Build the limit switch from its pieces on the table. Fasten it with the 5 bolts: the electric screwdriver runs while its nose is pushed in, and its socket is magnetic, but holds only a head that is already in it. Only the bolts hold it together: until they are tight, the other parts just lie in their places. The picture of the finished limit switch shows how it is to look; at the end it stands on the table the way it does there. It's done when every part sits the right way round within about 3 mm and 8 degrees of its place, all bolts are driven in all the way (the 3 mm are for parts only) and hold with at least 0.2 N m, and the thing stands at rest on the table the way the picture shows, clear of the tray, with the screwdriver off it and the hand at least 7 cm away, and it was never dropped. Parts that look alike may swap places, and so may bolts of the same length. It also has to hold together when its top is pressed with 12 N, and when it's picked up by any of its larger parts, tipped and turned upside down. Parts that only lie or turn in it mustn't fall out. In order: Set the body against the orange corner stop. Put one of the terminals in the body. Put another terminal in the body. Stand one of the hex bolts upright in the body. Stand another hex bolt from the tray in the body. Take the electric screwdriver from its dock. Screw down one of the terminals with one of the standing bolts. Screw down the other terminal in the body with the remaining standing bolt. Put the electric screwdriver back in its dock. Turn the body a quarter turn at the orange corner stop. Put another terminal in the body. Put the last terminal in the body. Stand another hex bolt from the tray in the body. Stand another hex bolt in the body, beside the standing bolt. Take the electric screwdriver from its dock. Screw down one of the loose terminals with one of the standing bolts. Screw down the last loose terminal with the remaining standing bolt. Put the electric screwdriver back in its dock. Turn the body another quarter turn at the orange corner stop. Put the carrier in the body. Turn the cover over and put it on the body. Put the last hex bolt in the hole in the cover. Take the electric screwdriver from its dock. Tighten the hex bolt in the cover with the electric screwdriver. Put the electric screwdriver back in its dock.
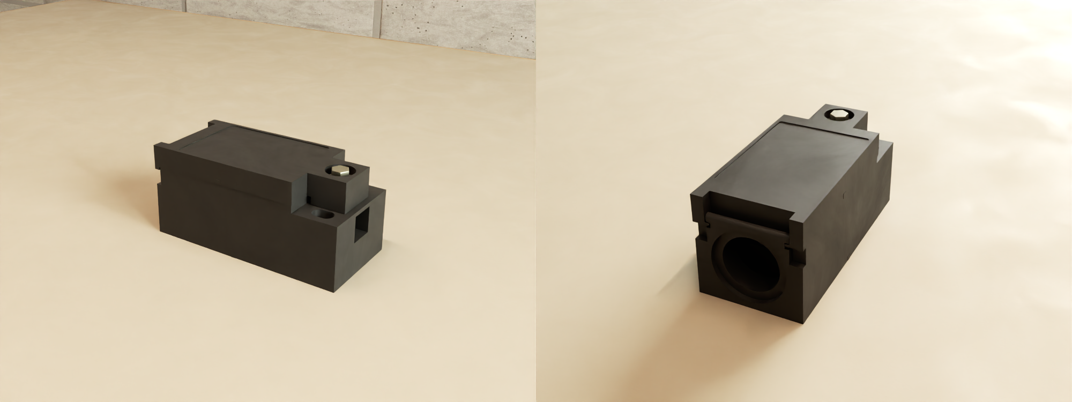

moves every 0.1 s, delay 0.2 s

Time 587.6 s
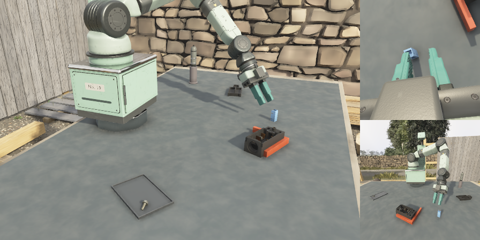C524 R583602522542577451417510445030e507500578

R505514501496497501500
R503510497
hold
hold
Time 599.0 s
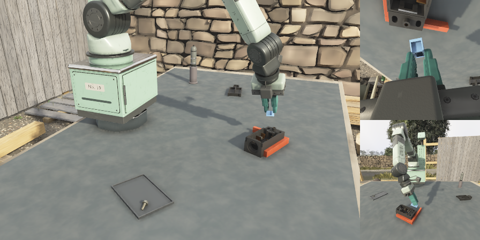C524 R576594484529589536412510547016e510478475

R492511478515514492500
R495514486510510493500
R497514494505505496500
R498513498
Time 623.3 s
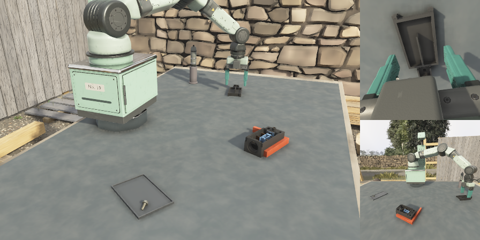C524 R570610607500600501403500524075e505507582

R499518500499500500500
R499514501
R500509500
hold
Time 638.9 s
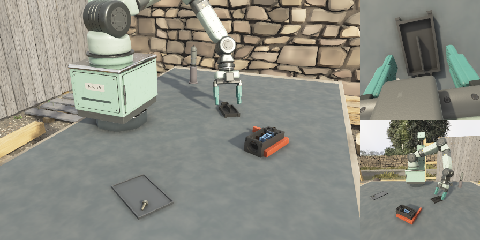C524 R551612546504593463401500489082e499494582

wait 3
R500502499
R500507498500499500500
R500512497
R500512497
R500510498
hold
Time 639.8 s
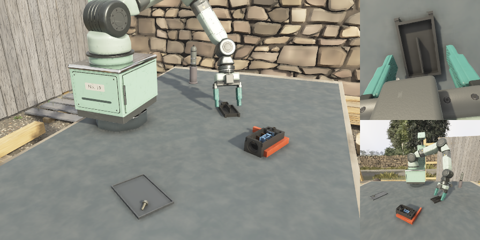C524 R551615545504593463401500488082e501496582

R501502500
R501500500500500500460
R500500500500500500460
R500500500500500500460
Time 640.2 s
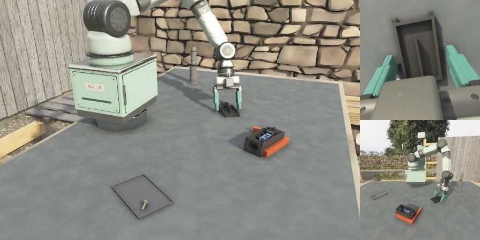C524 R551618545504593463401500488082e502498582

R500500500500500500460
R500500500500500500460
R500500500500500500490
R500500500500500500490
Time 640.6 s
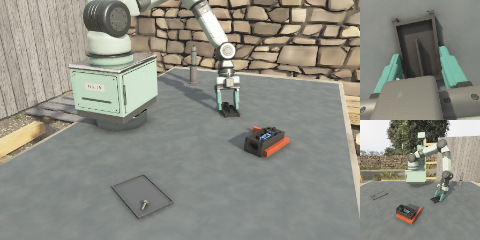C524 R551618545504593463401500488061e502498582

R500500500500500500490
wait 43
R500498500
R500494500
R500488499501500500500
R500483497506500500500
R500481494513500502500
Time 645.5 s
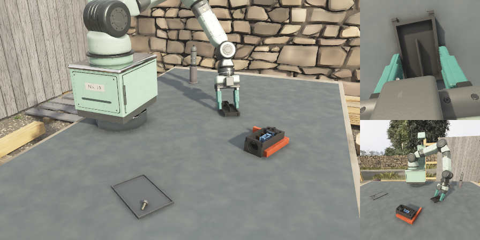C524 R551616545504593463401500488060e501497582

R499482492522500504500e527455438
R500482489529500504500e531456417
R501483487532501504500e529465406
R501484487533501504500e524479408
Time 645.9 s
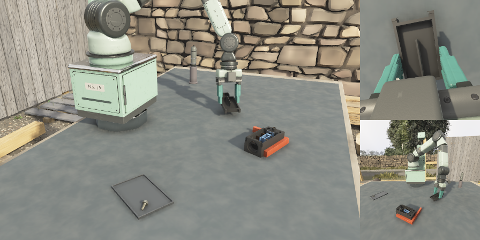C524 R551608542501599486401500488060e508483566

R502486487535500504500
R502486487536500504500e516507413
R502487486537500505500
R502488486538500505500
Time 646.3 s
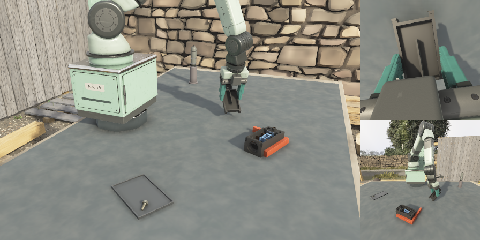C524 R551603537497596528401500488060e518473528

R502490485538500504500
R501493485537500504500
R501499487531500504500
R500505490524500503500
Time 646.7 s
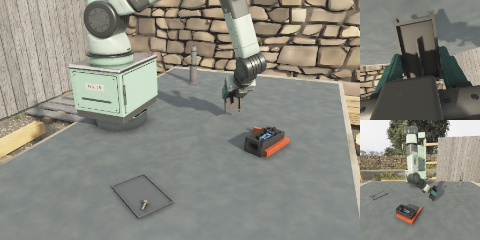C524 R552597530491563577401501488060e522484497

R500510496514500502500
R499513498
R500509500
R500503500
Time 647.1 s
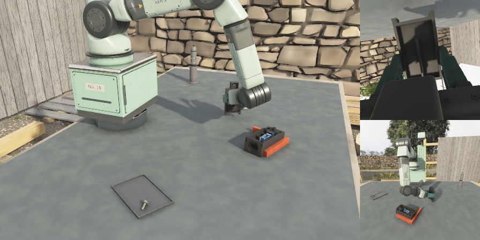C524 R553599526489537592401500488060e524503481

hold
hold
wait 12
R500502500
R500505500
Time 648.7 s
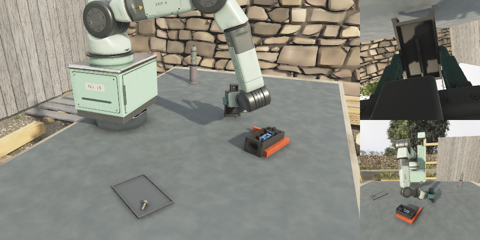C524 R552601526489537592401500488060e525505481

R500506500
R500505500
R499504501
hold
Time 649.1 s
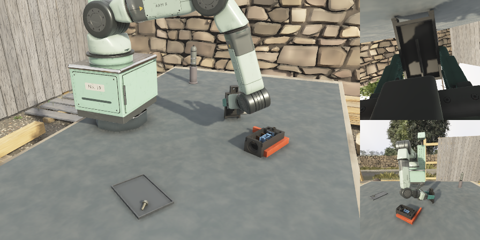C524 R552602526489537592401500488060e525507481

R500501500
R500501500501500500522
hold
hold
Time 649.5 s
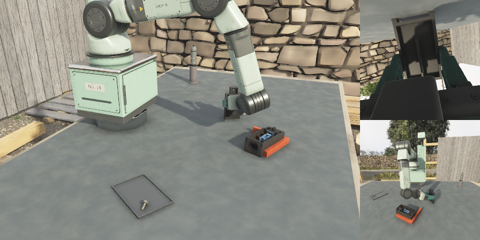C524 R552603526489537592401500488060e525508481

R500501500
hold
hold
hold
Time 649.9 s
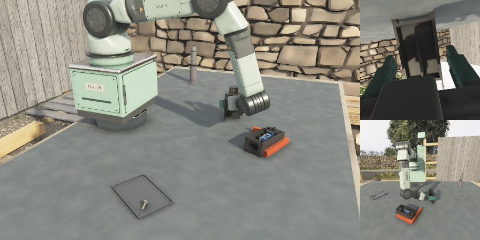C524 R552604526489536593401500488082e525508480

hold
hold
hold
hold
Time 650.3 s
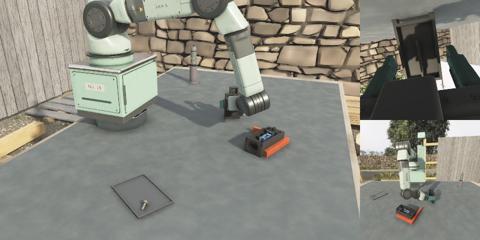C524 R552604526489536593401500488082e525509480

hold
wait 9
R500498499
R501494496
R501490494498499501500
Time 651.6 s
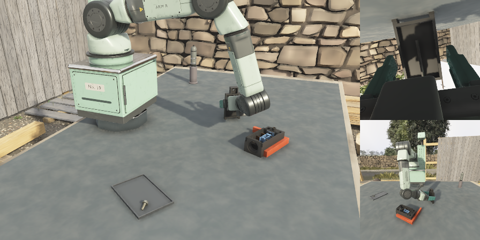C524 R552603526489536593401500488082e525508480

R501487493494497504500
R500488496487495507500
R500490500478492509500
R499493505471490510500
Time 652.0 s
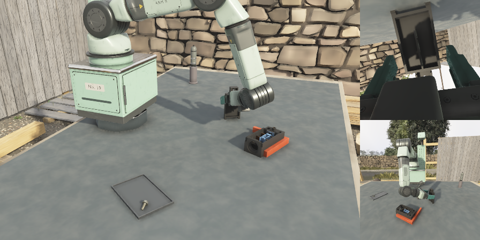C524 R553599524485542590401495486082e525504482

R499495507467490509500
R499495507464491507500
R500495507463491503500e493474575
R500496507462492500500
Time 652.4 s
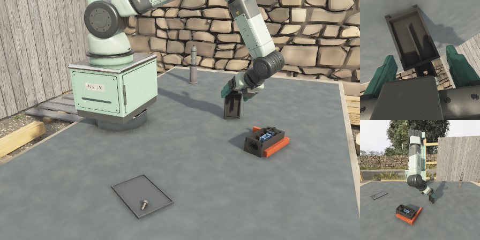C524 R552596526467572561406474479082e526490502

R499497507463493498500
R499497508462493495500
R499498508462493493500
R499499508463493490500
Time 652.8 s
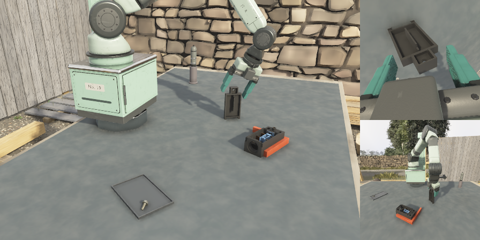C524 R552595529463592511408464487082e522481533

R499500507464493487500
R499501507465492484500
R499502506467492482500
R499503503472492481500
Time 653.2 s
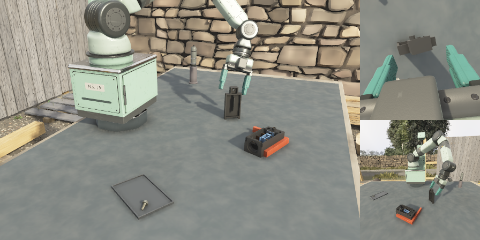C524 R552594532479589459403475495082e509484565

R500506500479493482500
R500508496487495487500
R500510494494497494500
R500509494
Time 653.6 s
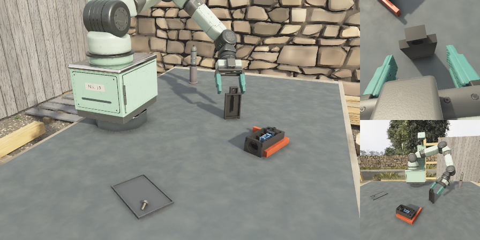C524 R552596533506570429401498490082e490500591

R500505496
hold
R500500500
hold
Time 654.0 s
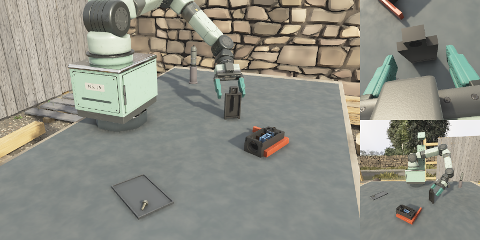C524 R552599531509567427401500488082e488506594

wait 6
R500501499
R500504497
R500506495
R501507494
R501508494
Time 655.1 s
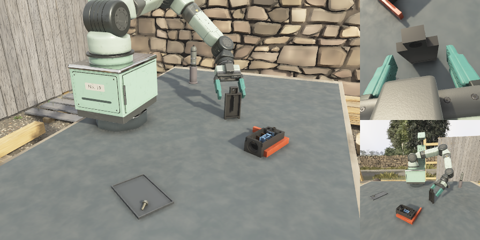C524 R552600530509567427401500488082e488506594

R500507495
R500505497
hold
hold
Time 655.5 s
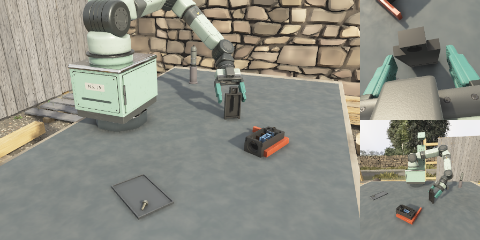C524 R552603528509567427401500488082e490508594

R500500500500500500460
R500500500499500500460
R500500500499500500460
R500500500500500500460
R500500500500500500490
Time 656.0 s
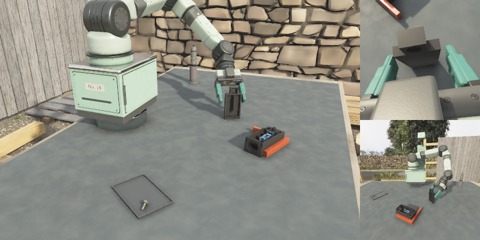C524 R552603528509567427401500488080e490509594

R500500500500500500490
R500500500500500500490
hold
hold
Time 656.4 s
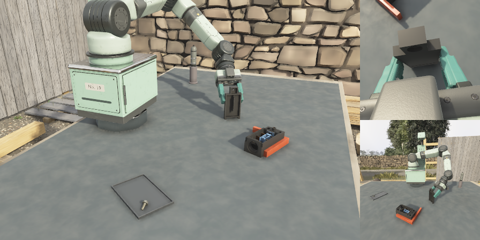C524 R552603528509567426401500488060e490509594

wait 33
R500495500
R500489499500500501500
R502484497501497506500
R503483493501493513500
R505484487502487522500
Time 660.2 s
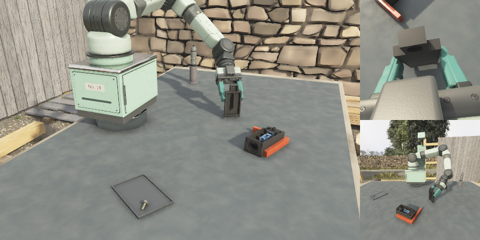C524 R552600527508567426401499488060e490507593

R506487483503482529500
R508490480505479533500
R509493479506479534500
R509494478508478533500
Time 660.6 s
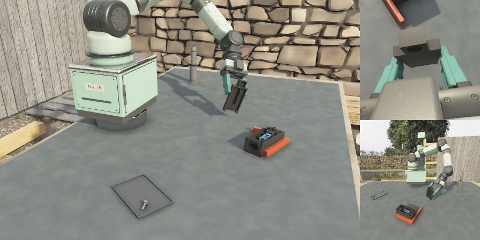C524 R554594522499572430412466466060e498496584

R509495479509477533500
R509496479510476533500
R509497479511476532500
R509498478513476531500
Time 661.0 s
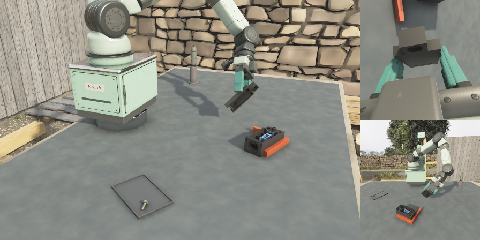C524 R558591513484576436454437437060e511488565

R509499478514476531500
R510500478515475531500
R511501478517475530500
R511503478518476528500
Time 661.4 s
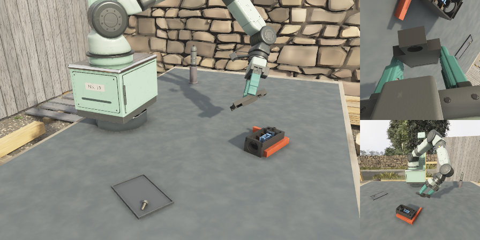C524 R562590503470577444510444418060e521487546

R510506478518477527500
R509509481517479524500
R507511484515482520500
R505513489510489512500
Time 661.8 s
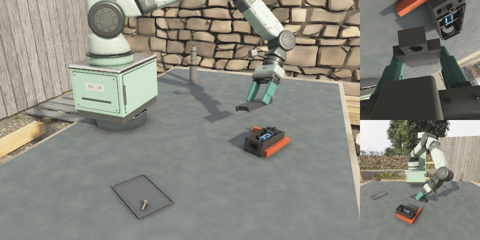C524 R566591495458576451552475418060e528494528

R502514496504495505500
R500510500
R500504500
hold
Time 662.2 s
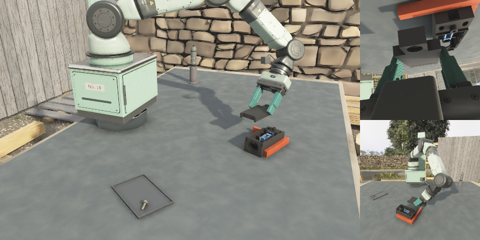C524 R568597490451574454568500427060e532504520

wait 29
R500500499
R500500494
R500501487499500499500
R499502478498500498500
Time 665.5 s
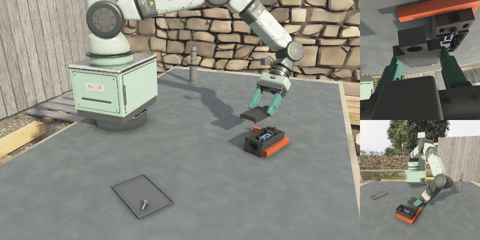C524 R568598489451574454568500427060e532505521

R499502471497500498500
R499502469497500497500
R499502469497500497500
R500503472497500498500
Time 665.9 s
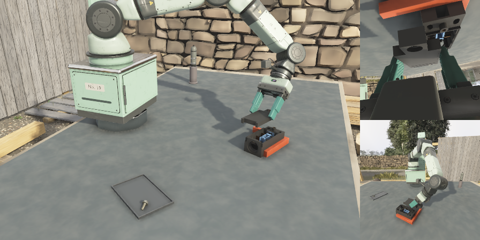C524 R568598481453574452568496427060e532504517

R500506478498500498500
R500508488
R500509497
R500508501
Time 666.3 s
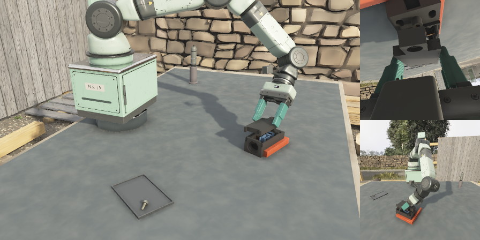C524 R567600469456574450568491427060e532505513

R500505501
R502502499
R502501498
R502500498
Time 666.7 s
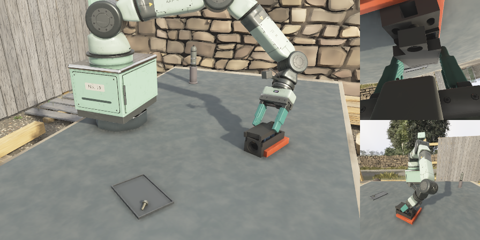C524 R567603468456574449568491427060e533507512

R502501498501500501500
R501501499503499503500
R501502499504499504500
R500502499504500504500
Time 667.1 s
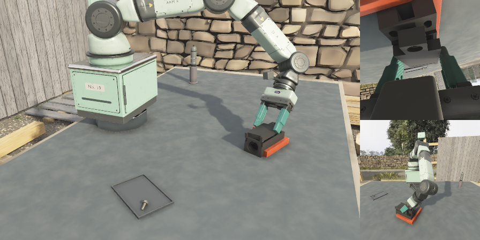C524 R568604468455574450568492427060e533509511

R500502500503500503500
R500502501502499502500
hold
hold
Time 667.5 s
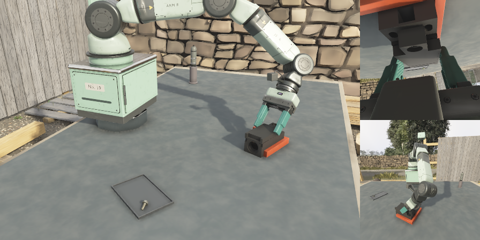C524 R568604467451574454568500427060e533512508

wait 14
R500500500500500500516
hold
hold
hold
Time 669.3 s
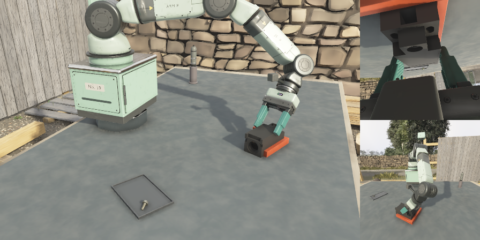C524 R568605468451574454569501427060e533513508

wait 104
R501496501
R503490503
R501485502502498502500
R497482498503494504500
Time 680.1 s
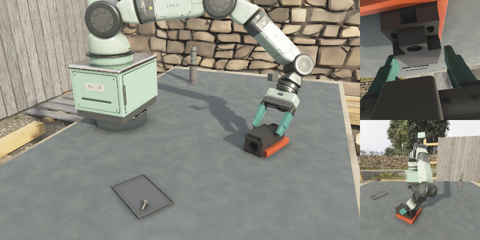C524 R568604468451574454569501427076e533512508

R489482491506488506500
R482485486509482509460
R477487481511478512460
R475490481511477514460
